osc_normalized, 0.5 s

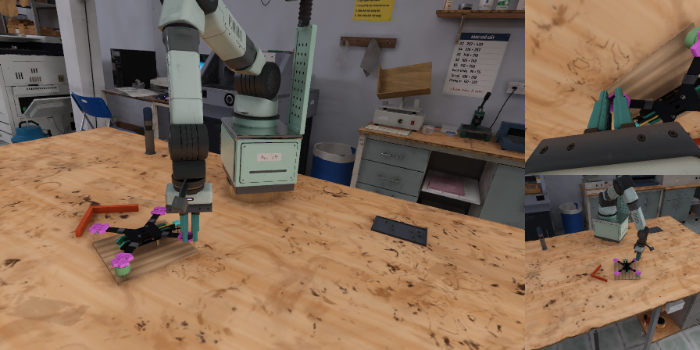R 245 337 824, 0 -7 -100, 100 -8 0, 11. Camera 286 953 1220, -29 -88 -37, -96 29 7

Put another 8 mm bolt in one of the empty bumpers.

[-0.036, -0.003, 0.060, -0.001, -0.001, 0.027, 0.77]
